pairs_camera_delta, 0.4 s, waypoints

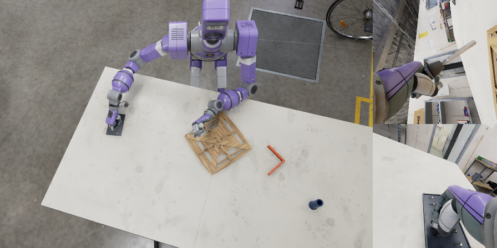R -430 17 1857, 21 50 84, -56 76 -31, 0, tips 18 40 104, 19 54 106, 6 43 71, -10 40 63. L 72 80 1635, 3 97 -23, 94 5 34, 0, tips 35 -63 103, 20 -36 69, 5 -35 68, -9 -33 63. Base. Camera 1689, -3 -40 -92

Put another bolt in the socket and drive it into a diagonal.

R: position x=+0 y=+1 z=+3 thumb thumb_x=+0 thumb_y=+2 thumb_z=+0 index index_x=+0 index_y=-2 index_z=+0 middle middle_x=+0 middle_y=+0 middle_z=-5 ring ring_x=+0 ring_y=+1 ring_z=-5 | L: position x=+0 y=+0 z=+0 rotation rx=+0.3 ry=-0.1 rz=+0.0 thumb thumb_x=-1 thumb_y=-1 thumb_z=-1 index index_x=+2 index_y=-10 index_z=-12 middle middle_x=+0 middle_y=-9 middle_z=-8 ring ring_x=-1 ring_y=-8 ring_z=-10 | base forward=+0 left=+0 turn_left=+0.0
